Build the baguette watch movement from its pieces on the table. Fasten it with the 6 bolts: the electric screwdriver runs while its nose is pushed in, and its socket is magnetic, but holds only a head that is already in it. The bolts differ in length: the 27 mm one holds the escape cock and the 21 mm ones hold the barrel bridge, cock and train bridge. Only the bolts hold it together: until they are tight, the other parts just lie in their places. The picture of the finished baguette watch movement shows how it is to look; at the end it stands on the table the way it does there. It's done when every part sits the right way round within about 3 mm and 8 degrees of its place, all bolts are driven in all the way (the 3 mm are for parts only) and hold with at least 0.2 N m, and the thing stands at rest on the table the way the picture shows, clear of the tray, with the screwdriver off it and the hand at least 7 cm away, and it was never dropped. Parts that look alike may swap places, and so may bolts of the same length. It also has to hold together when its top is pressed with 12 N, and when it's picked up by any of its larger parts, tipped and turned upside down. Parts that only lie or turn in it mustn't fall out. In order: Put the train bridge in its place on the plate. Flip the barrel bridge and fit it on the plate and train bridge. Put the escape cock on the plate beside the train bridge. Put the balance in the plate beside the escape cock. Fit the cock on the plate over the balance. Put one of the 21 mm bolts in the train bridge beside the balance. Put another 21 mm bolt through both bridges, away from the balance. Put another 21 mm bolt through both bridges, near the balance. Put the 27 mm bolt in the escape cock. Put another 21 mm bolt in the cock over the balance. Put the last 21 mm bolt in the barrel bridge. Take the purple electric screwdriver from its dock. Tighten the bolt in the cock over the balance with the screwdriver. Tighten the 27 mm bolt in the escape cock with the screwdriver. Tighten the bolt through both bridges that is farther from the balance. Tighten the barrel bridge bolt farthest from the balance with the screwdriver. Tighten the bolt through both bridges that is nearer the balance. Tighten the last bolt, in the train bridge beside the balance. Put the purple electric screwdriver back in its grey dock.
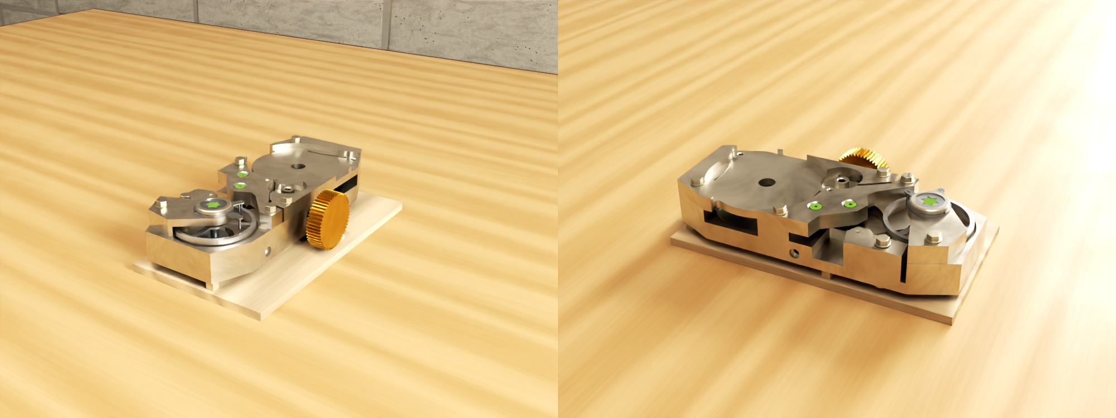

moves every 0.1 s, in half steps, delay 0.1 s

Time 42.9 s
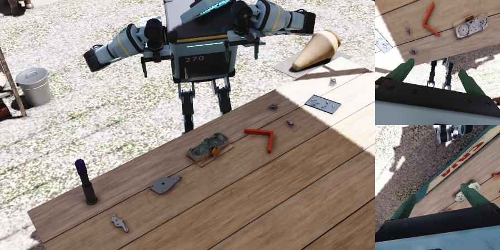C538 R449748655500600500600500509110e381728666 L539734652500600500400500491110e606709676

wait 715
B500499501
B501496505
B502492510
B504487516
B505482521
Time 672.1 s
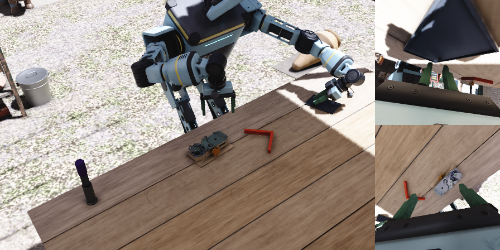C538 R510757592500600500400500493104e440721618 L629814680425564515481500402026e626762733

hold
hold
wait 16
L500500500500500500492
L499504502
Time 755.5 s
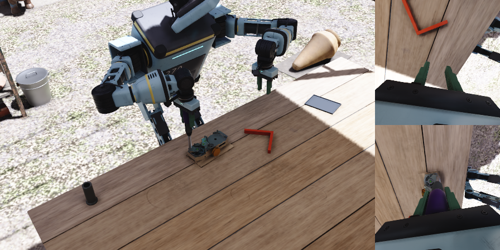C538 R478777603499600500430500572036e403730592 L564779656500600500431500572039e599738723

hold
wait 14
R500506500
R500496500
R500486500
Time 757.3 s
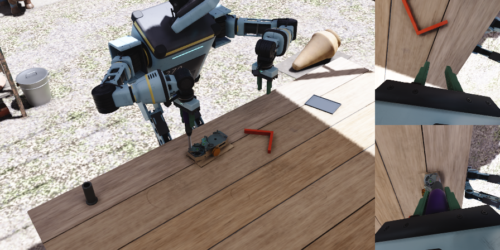C538 R478777603499600500430500572036e403730592 L564779655500600500431500572039e599738723

R501480502
R511470513
R520470524
R522486525
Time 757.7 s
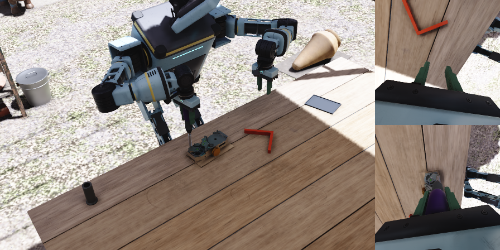C538 R479772605500600500430500572036e405728591 L564779655500600500431500572039e599738723

R518500519
R509508511
R503510503
R502508501
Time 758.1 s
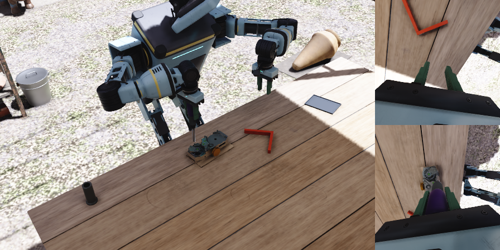C538 R483773608499600500430499572036e408728591 L564779655500600500431500572039e599738723

R500506500
R500502500
hold
hold
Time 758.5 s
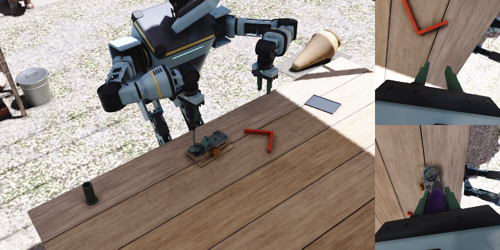C538 R483774608499600500430499572036e408729591 L564779655500600500431499572039e599738723

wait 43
R500500500
R500502500
R499504502
R499504502e498496501
R499504502 Le502496501
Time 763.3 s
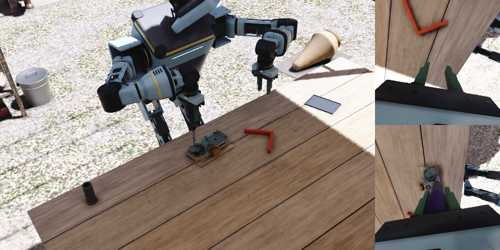C538 R483775608499600500430499572036e408729591 L564779655500600501431499572039e598737723

R500504500e498498499
R498504499500500500500
R500498500
R500504500
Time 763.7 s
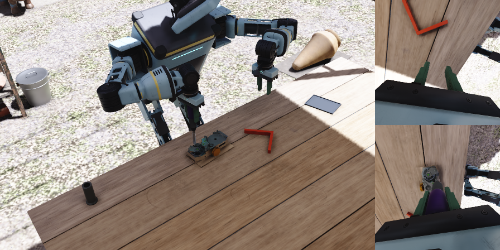C538 R483776608500600500430500572036e408729591 L564779655500600500431500572039e599738723

R500504500
R500506500
R500508500
R500508500
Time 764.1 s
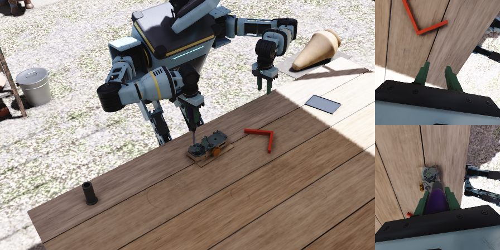C538 R483776608500600500430500572036e408729591 L564779655500600500431500572039e599738723

R500510500
R500512500
R500512500
R500512500
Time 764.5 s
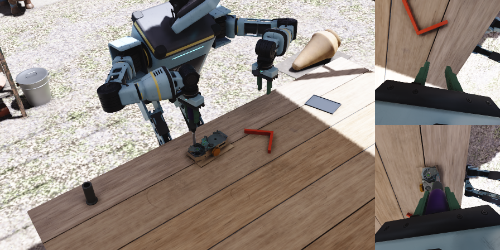C538 R483777609500600500430500572036e408729591 L564779656500600500431500572039e599738723

R496514499
hold
R494514500
hold
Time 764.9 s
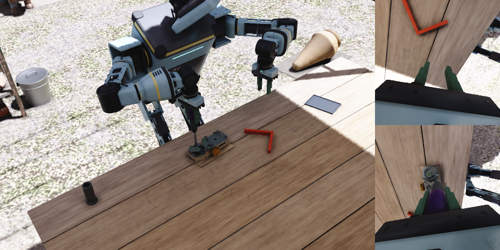C538 R483777608502600499430502572036e407730591 L564779656500600500431500572039e599738723

R496514501
hold
R495516503
hold
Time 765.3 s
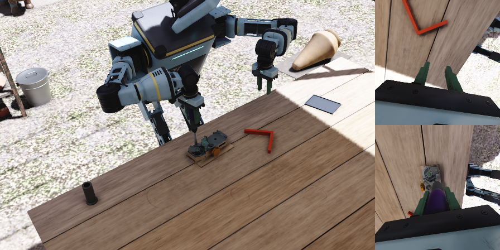C538 R483777608502600499430502572036e407730591 L564779656500600500431500572039e599738723

hold
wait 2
R493516502
hold
hold
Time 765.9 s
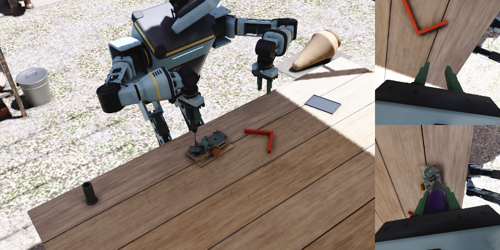C538 R483777608503600498430503572036e407730591 L564779656500600500431500572039e599738723

R494516500
hold
R494518500
hold
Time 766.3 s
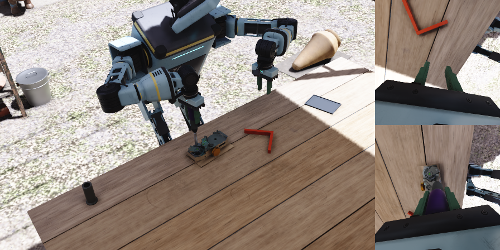C538 R484777608503600499430503572036e407730591 L564779656500600500431500572039e599738723

hold
hold
R493518502
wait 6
R494520500
hold
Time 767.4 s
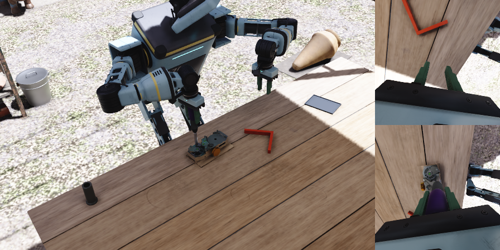C538 R484778608503600498430503572036e407730591 L564779656500600500431500572039e599738723

hold
R491520502
hold
hold
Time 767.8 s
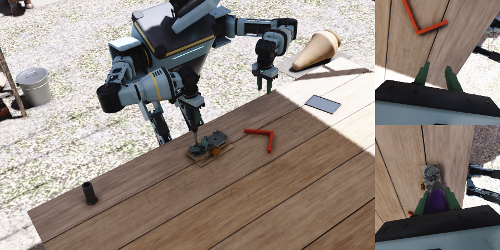C538 R484778608503600498430503572036e407730591 L564779656500600500431500572039e599738723

hold
hold
R491522502
hold
hold
R494524500
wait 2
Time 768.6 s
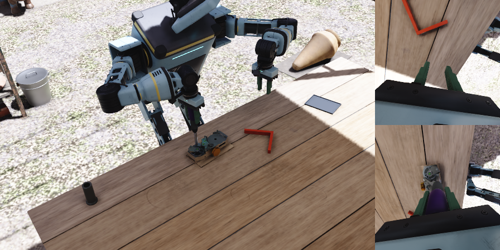C538 R484778608503600498430503572036e407730591 L564779656500600500431500572039e599738723

hold
hold
hold
hold
hold
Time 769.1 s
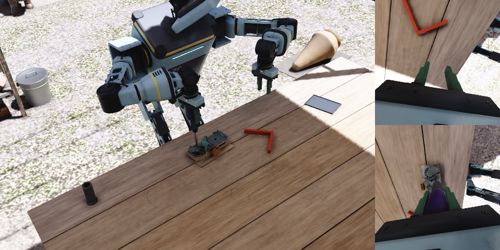C538 R484778608503600498430503572036e407730591 L564779656500600500431500572039e599738723

hold
hold
hold
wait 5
R491520502
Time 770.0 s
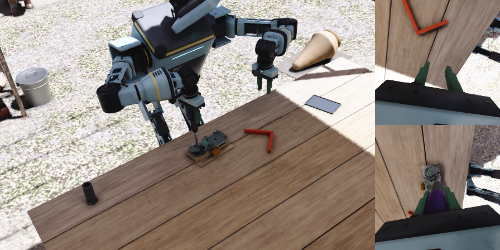C538 R484778608503600498430504572036e407730591 L564779656500600500431500572039e599738723

R491516502
hold
R491514502
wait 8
R493512502
hold
R491514502
hold
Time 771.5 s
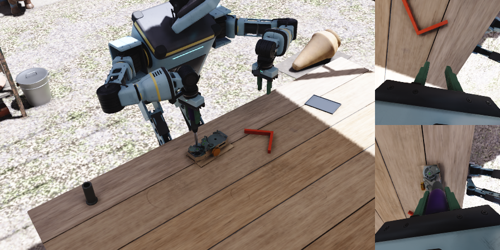C538 R484778608503600498430503572036e407730591 L564779655500600500431500572039e599738723

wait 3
R493512502
hold
hold
R491514502
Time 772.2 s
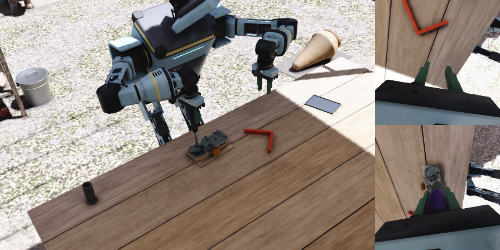C538 R484778608503600498430503572036e407730591 L564779655500600500431500572039e599738723

hold
hold
hold
hold
R493512502
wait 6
Re526618497
hold
R490514499
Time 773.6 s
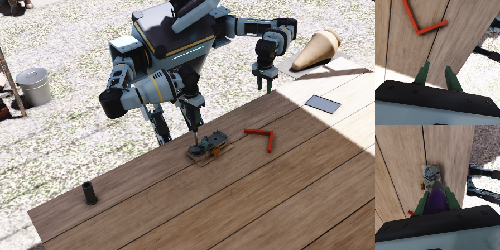C538 R484778609503600498430504571036e410742591 L564779656500600500431499572039e599738723

hold
hold
hold
hold
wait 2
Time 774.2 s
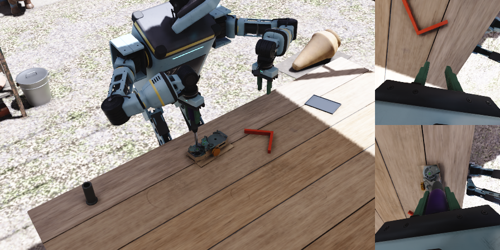C538 R484778608503600498430504572036e410744591 L564779656500600500431500572039e599738723

hold
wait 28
Re527570507
hold
R494512500
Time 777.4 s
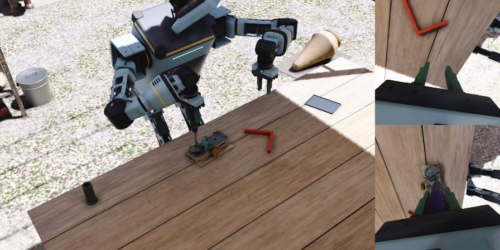C538 R484778608503600498430504572036e413752592 L564779656500600500431499572039e599738723

hold
hold
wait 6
R493508502
R491504502e502492499
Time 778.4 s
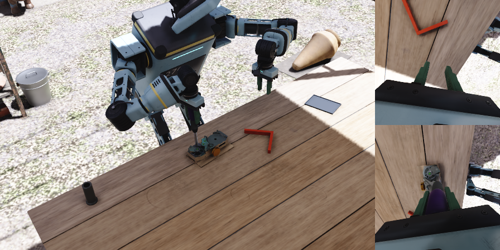C538 R484778608503600499430503572036e413752592 L564779655500600500431499572039e599738723

R492496500e501482496
R494488500e503476497
R494480500e505470497
R498470499501500504500e503458497
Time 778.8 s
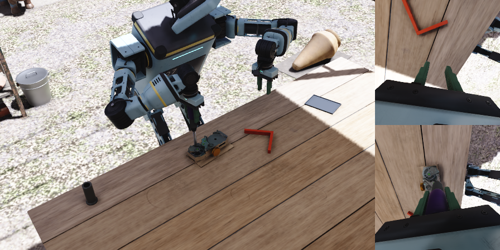C538 R483775608500600500430500572036e413747591 L564779655500600500431500572039e599738723

R498472501501500504500e501458496
R496486501503500505500
R496502501503500505500e498486499
R498508499e494484500
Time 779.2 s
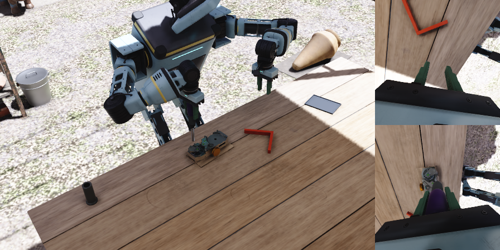C538 R482772608496600501430496572036e413742590 L564779655500600500431500572039e599738723

R500506500
R499506502e494490498
hold
R500498500
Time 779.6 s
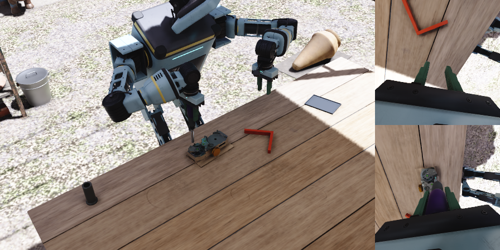C538 R482774608496600501430496572036e412740590 L564779655500600501431499572039e599739723

hold
hold
hold
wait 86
Re496492501
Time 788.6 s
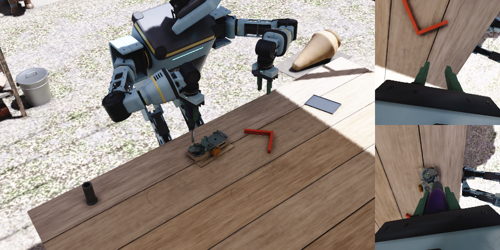C538 R482774608496600501430496572036e412739590 L564779655500600500431499572039e599738723

R502502501499500498500
R502504501e494488500
R502506501499500498500e494486500
R502502501
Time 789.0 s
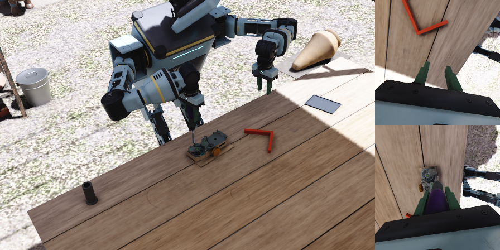C538 R482775609498600500430498572036e411737591 L564779655500600501431499572039e599738723

R502502501e494486500
R502504501501500498500
R501502498e494484500
hold
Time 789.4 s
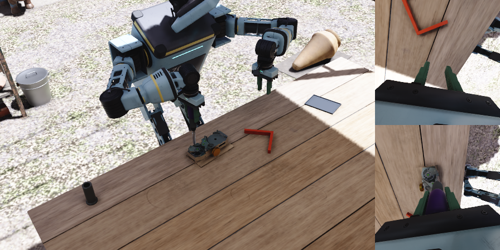C538 R483776608499600500430499572036e409734591 L564779655500600501431499572039e599738723

R499502502
R499504502
R500506500
R500508500
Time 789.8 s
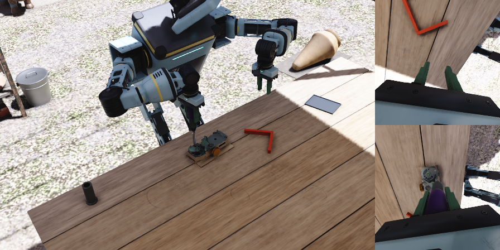C538 R483776608499600500430500572036e409734591 L564779655500600500431500572039e599738723

R500510500
R498510501
R498510501
R498512499
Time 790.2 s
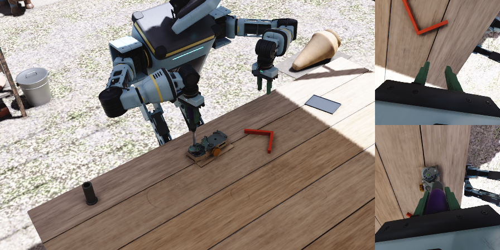C538 R483777608499600500430500572036e409734591 L564779655500600500431500572039e599738723

R500512500
R501512498
R500514500
R499512502
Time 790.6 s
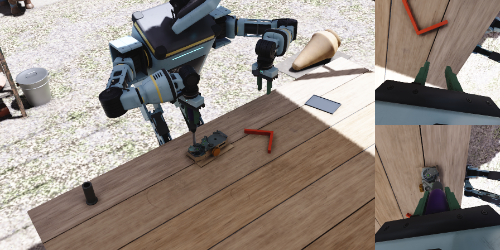C538 R483778608499600500430500572036e409735591 L564779655500600500431499572039e599738723

hold
hold
hold
R500512500
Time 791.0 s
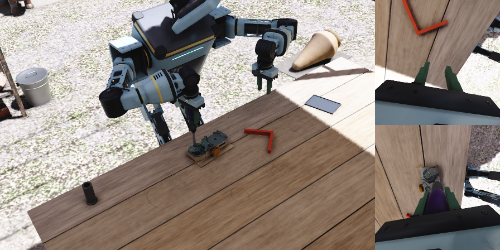C538 R483778608499600500430500572036e409735591 L564779655500600500431500572039e599738723

hold
hold
hold
hold
